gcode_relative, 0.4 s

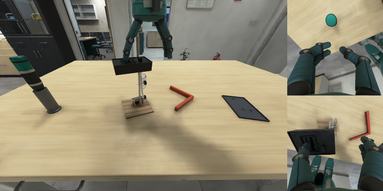R 523 -15 209, 0 0 -100, 34 -94 0, 126, tips 0 -75 146, 12 73 147, -12 73 147. L 427 394 268, 0 0 -100, -50 -87 0, 22, tips 0 20 145, 12 -19 146, -12 -19 147. Base. Head 0 35. Camera 196 0 280, 82 0 -57, 0 -100 0

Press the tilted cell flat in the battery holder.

T1 G91 G1 X1.6 Y-3.7 Z-0.2
T1 M100 (thumb) 0.0 0.6 -1.2
T2 G91 G1 X0.0 Y0.0 Z0.0 A0.0 B0.0 C0.0 S21.8
